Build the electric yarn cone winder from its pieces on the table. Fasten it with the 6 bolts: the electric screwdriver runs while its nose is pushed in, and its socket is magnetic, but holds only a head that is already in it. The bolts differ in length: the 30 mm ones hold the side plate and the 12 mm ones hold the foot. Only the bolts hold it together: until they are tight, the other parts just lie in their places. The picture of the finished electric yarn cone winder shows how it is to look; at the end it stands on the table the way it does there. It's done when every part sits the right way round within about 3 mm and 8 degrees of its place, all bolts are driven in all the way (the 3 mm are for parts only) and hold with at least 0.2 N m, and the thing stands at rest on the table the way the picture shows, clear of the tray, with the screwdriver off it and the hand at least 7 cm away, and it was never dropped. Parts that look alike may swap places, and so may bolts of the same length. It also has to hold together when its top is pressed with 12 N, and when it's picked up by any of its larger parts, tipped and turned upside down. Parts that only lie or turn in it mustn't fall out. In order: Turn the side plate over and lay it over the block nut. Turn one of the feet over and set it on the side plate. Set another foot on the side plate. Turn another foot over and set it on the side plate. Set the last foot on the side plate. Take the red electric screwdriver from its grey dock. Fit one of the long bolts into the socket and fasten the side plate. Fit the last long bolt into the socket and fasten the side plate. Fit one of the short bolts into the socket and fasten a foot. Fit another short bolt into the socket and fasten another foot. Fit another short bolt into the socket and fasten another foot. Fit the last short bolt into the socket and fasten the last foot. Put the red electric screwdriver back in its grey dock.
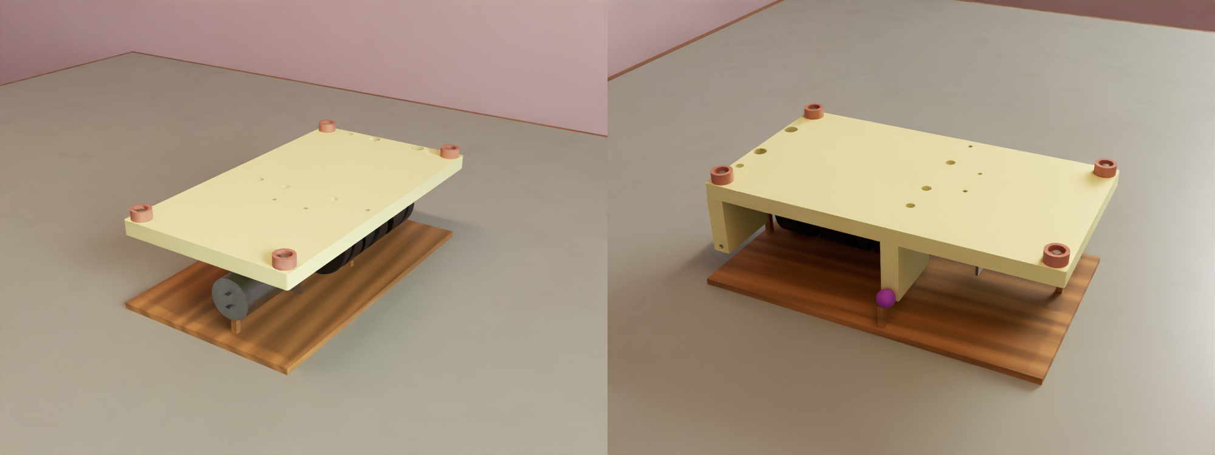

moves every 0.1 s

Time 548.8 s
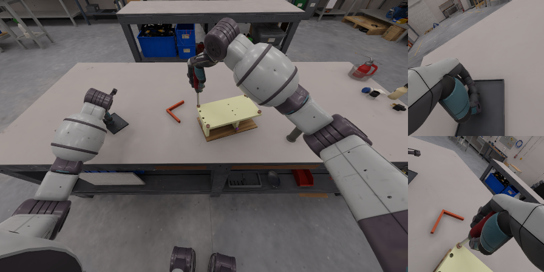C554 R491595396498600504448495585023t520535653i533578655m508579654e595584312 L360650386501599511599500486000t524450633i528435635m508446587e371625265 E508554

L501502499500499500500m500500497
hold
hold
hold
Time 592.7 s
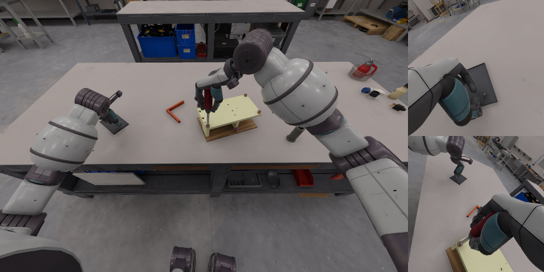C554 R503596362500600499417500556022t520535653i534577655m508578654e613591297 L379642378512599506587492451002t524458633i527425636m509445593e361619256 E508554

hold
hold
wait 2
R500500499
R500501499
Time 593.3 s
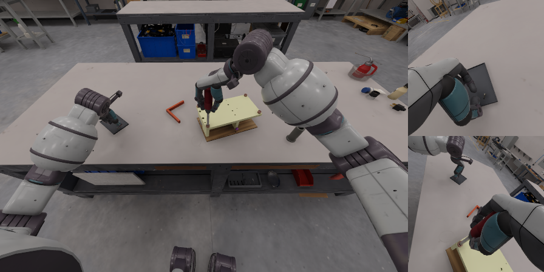C554 R503596361500600499417500556022t520535653i534577655m508578654e613591297 L379642378512599506587492451002t524458633i527425636m509445593e361619256 E508554

R500503499
R500503499
R500504499
R501503499
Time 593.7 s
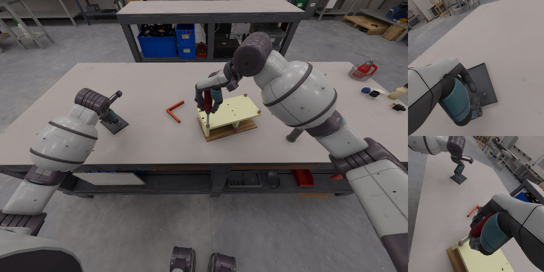C554 R503597361500600500417500556022t520535653i534577655m508578654e613592297 L379642378512599506587492451002t524458633i527425636m509445593e361619256 E508554

R501504499t504526492
R501505499
hold
hold
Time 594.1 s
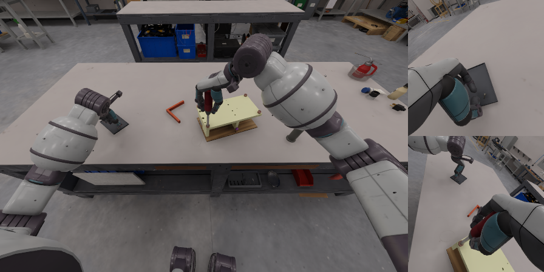C554 R503598361500600500417500556022t520536653i534577655m508578654e613592296 L379642378512599506587492451002t524458633i527425636m509445593e361619256 E508554

hold
hold
hold
hold
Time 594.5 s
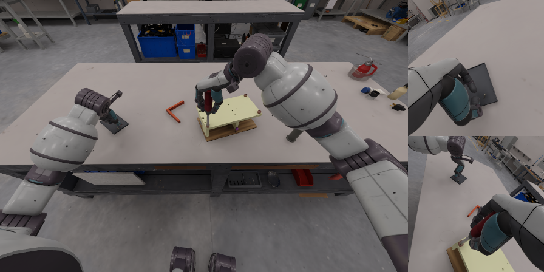C554 R503598361500600500417500556022t520536653i534577655m508578654e613592296 L379642378512599506587492451002t524458633i527425636m509445593e361619256 E508554

R500504500
hold
R500504499
R500504498
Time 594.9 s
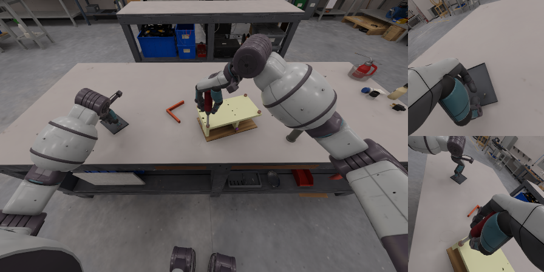C554 R503598361500600500417500556022t519536653i534577655m508578654e613592296 L379642378512599506587492451002t524458633i527425636m509445593e361619257 E508554

R501504498
hold
R501504501
hold
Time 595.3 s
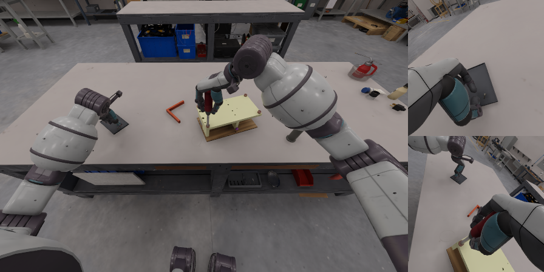C554 R503598361500600500417500556022t519536653i534577655m508578654e614592296 L379642378512599506587492451002t524458633i527425636m509445593e361619257 E508554

hold
hold
hold
hold
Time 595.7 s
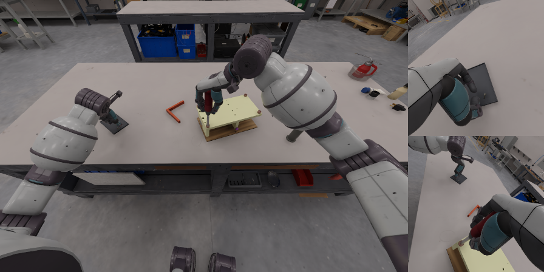C554 R503598361500600500417500556022t519536653i534577655m508578654e613592296 L379642378512599506587492451002t524458633i527425636m509445593e361619257 E508554

hold
hold
hold
hold
